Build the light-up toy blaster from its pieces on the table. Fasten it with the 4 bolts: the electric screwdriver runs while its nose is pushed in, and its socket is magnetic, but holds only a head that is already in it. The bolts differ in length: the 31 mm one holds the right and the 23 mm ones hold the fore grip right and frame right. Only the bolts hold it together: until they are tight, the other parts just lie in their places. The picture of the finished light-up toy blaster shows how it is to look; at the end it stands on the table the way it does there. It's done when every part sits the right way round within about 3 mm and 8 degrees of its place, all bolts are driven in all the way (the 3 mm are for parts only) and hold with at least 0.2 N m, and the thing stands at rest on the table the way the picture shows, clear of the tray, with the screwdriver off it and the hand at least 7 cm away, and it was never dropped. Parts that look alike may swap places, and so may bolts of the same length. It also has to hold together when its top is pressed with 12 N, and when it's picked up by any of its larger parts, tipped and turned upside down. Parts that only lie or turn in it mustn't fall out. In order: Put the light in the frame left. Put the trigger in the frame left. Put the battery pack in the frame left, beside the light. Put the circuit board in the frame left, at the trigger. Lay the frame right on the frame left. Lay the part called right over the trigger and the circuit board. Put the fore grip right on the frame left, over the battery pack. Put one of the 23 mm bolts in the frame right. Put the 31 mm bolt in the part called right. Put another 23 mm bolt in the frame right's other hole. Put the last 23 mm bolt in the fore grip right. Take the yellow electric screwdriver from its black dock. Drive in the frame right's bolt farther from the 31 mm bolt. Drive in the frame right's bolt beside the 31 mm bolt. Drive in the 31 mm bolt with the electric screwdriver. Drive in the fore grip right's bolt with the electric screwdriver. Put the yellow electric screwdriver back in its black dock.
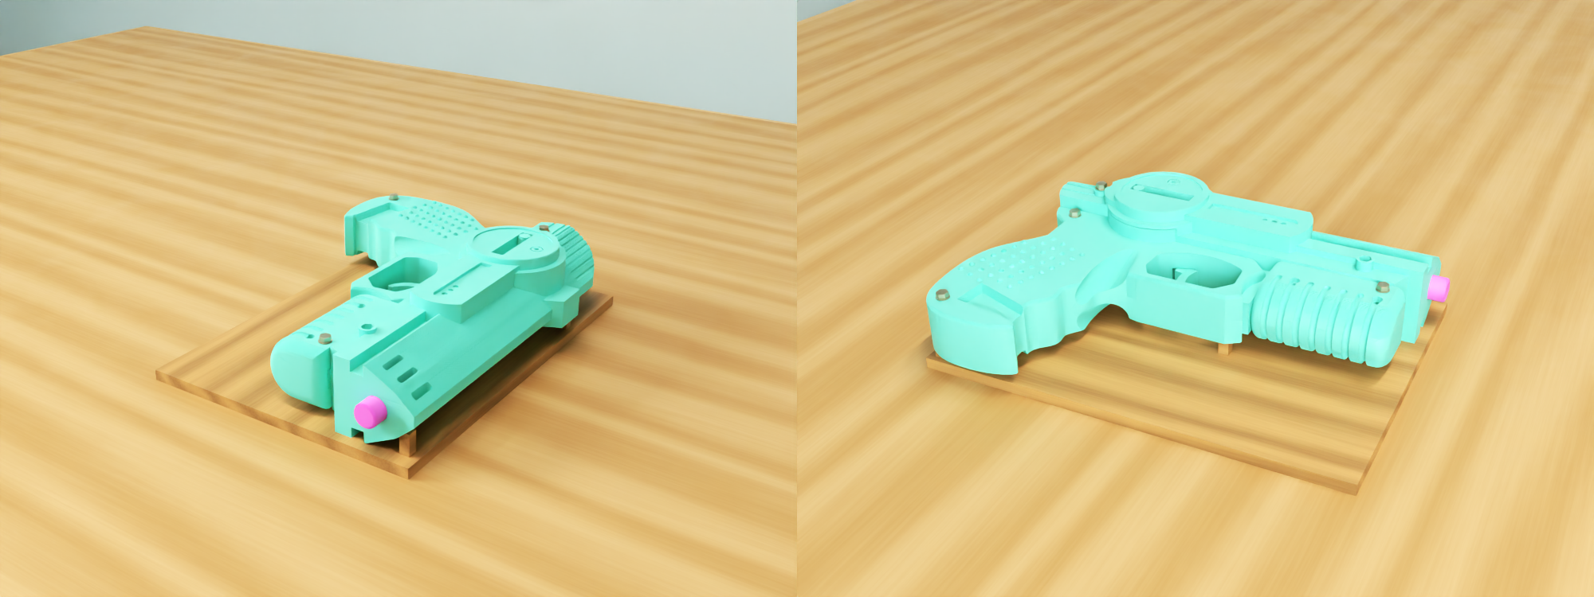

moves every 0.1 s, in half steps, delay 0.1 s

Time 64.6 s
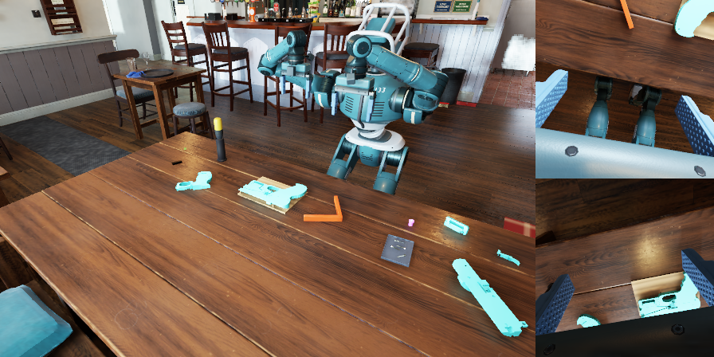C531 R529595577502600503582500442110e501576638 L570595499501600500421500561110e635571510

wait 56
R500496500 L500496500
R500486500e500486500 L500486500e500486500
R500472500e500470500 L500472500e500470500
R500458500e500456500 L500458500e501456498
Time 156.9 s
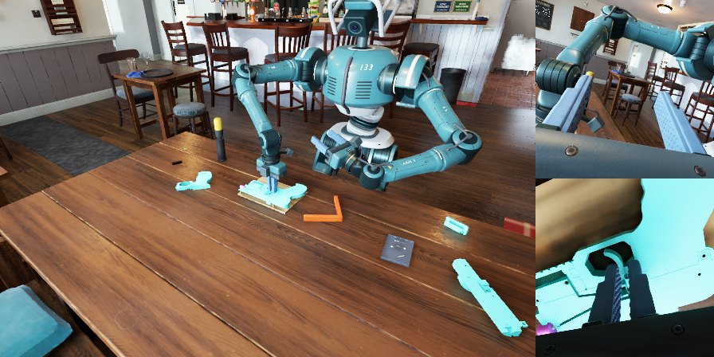C531 R503665501506600505574499432010e477572559 L541604488443474578582497558065e645606463

R500500500500500500508
hold
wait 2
R500498500
R500494500
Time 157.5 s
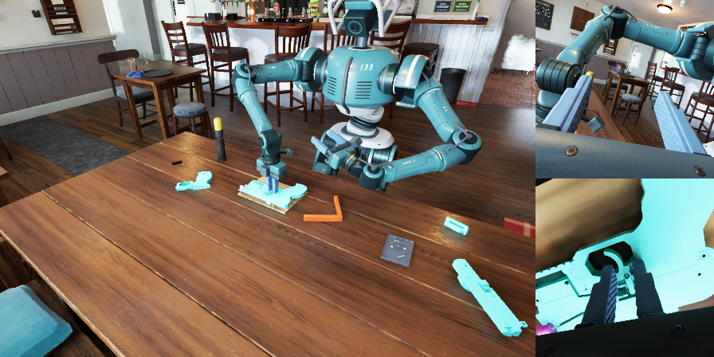C531 R503665501506600505574499432018e477572559 L541604488443474578582497558065e645606463

R498480499
R498464499
R498450499
R498442501
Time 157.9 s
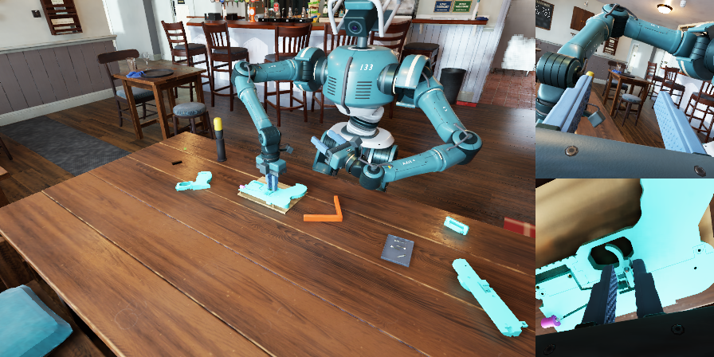C531 R502661501506600505574499432018e477569560 L541604488443474578582497558065e645606463

R499448498
R499462498
R499480498
R500492500
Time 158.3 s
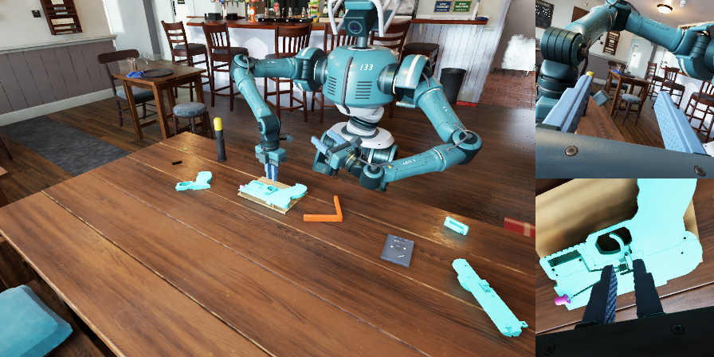C531 R502651501505600505574499432018e476564563 L541604488443474578582497558065e645606463

hold
hold
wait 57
B500498500
B500495500
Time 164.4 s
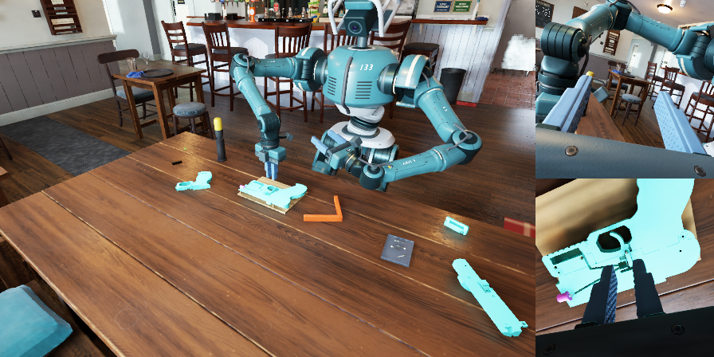C531 R502650501506600505574499432018e476564563 L541604488443474578582497558065e645606463

B500491500
B500488500
B500484500
B500480500
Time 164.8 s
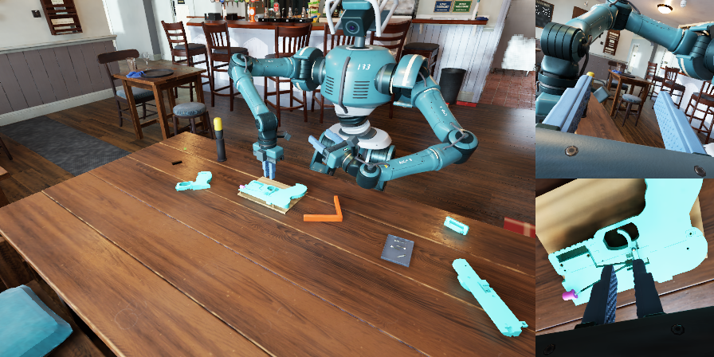C531 R500650503505600505574499432018e473564565 L539604490443474578582497558065e643606465

B500477500
B500474500
B500471500
B500468500
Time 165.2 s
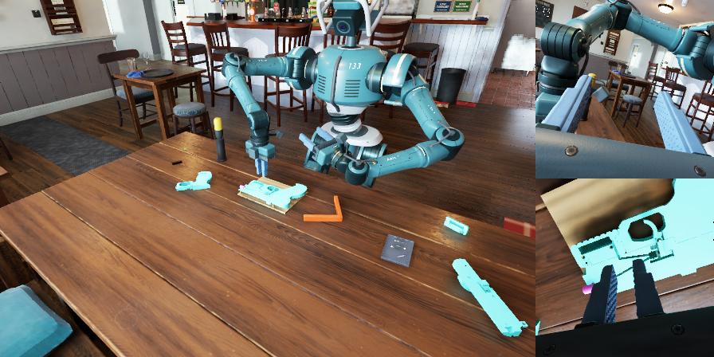C531 R492650508505600505574499432018e465564570 L531604496443474578582497558065e635606471

B500466500
B500465500
B500463500
B500462500
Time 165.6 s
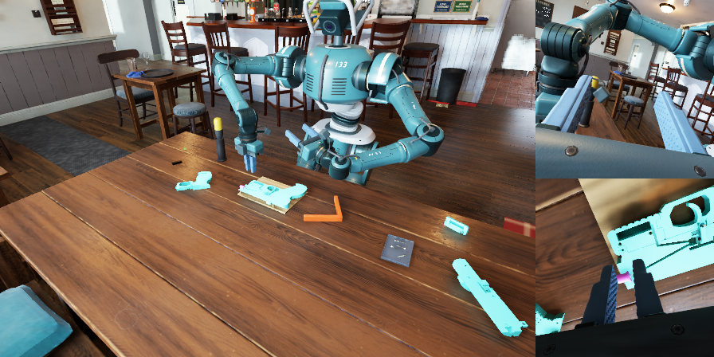C531 R481650517506600505574499432018e454564579 L520604504443474578582497558065e624606479

B500461500
B500460499
B499460499
B499460500
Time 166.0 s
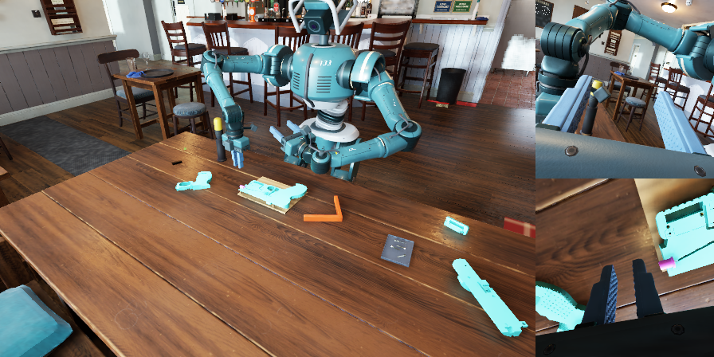C531 R467650527506600505574499432018e441564589 L507604514444474578582497558065e610606489

B500461500
B500462500
B500463500
B500465500
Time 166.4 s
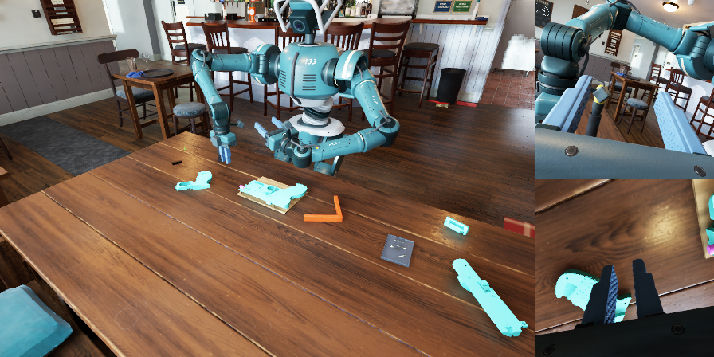C531 R454650537506600505574499432018e428564599 L493604524444474578582496558065e597606499

B500467500
B500470500
B500472500
B500475500
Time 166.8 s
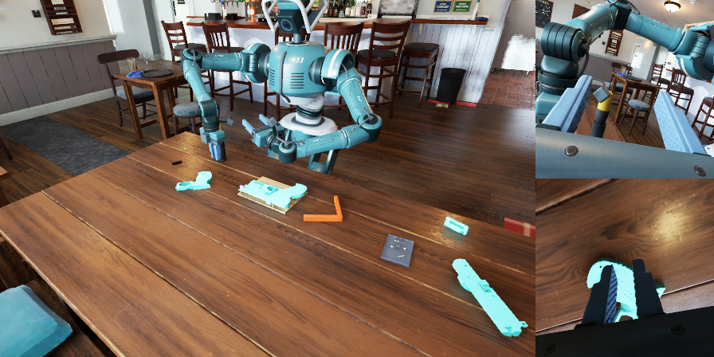C531 R443650545506600505574499432018e416564607 L482604533444474578582497558065e586606507

B500478500
B500482500
B500485500
B500488500
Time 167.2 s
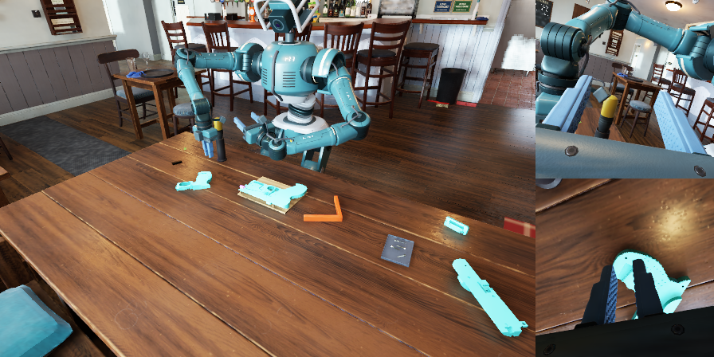C531 R435650551506600505574499432018e409564613 L474604538444474578582497558065e578606513

B500492500
hold
hold
hold
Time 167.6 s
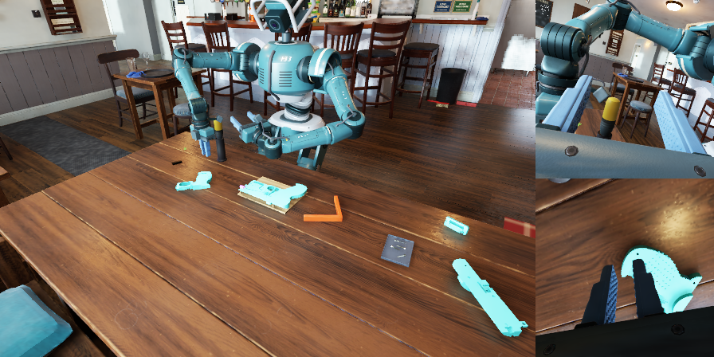C531 R432650553506600505574499432018e406564615 L471604540444474578582497558065e575606515

hold
hold
hold
hold
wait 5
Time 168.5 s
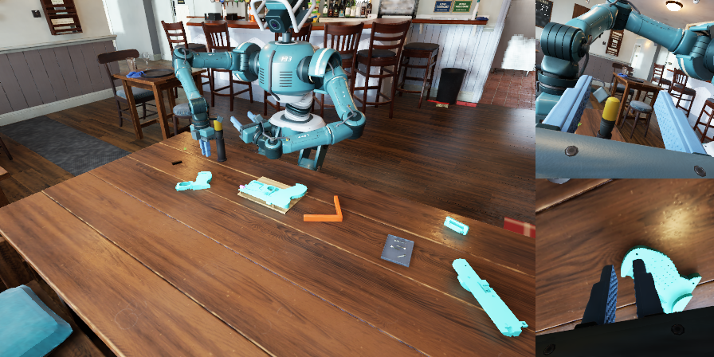C531 R432650553506600505574499432018e406564615 L472604540444474578582497558065e575606515

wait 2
R498500501500502500540
R497500503500506500540
R491502506500512500540
R486502508500518500540
R478502512501526502536
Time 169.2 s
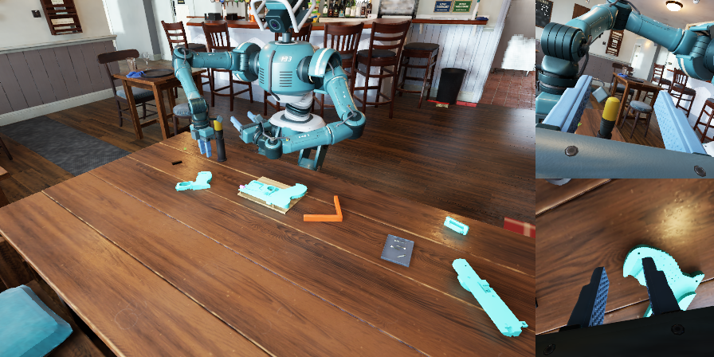C531 R431650553506600505571499429040e405564616 L472604540444474578582497558065e575606515

R475502515501534502500
R473504516501536502500
R471504516501538502500
R469504517501538502500
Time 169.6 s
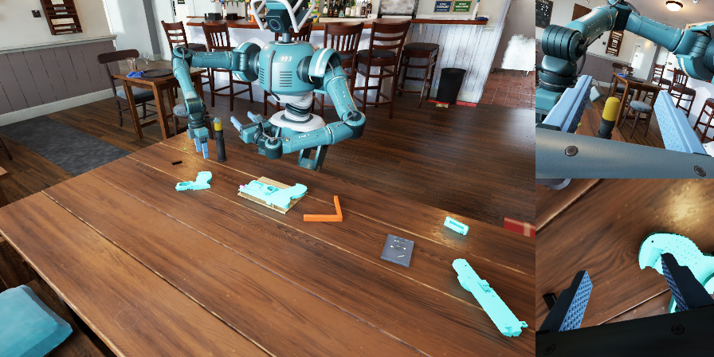C531 R426651556505600503553500415076e404563619 L472604540444474578582497558065e575606515

R471504516500538500500
R471504514500536500500
R471504516501536502500e494494516
R469504517501538502500
